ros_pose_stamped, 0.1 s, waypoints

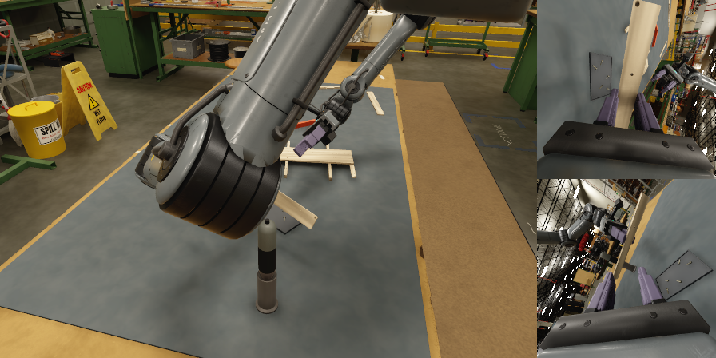R 301 -106 182, 0 99 -15, 65 -11 -75, 41. L 337 97 169, 0 -85 -52, -21 -51 83, 30. Base. Camera -86 663 626, 46 -70 -54, -83 -55 1
right_pose: {position: {x: 0.3012, y: -0.1058, z: 0.1823}, orientation: {x: -0.712, y: -0.262, z: -0.224, w: 0.612}}
right_gripper: {position: 0.0415}
left_pose: {position: {x: 0.3375, y: 0.0967, z: 0.1693}, orientation: {x: 0.867, y: -0.094, z: 0.053, w: 0.487}}
left_gripper: {position: 0.0304}
base: {forward: 0.0000, left: 0.0000, turn_left: 0.000}

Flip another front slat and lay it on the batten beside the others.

right_pose: {position: {x: 0.3013, y: -0.0543, z: 0.1908}, orientation: {x: -0.663, y: -0.268, z: -0.263, w: 0.648}}
left_pose: {position: {x: 0.3126, y: 0.0386, z: 0.1828}, orientation: {x: 0.732, y: -0.226, z: 0.191, w: 0.614}}
left_gripper: {position: 0.0284}
base: {forward: -0.0004, left: -0.0003, turn_left: 0.001}
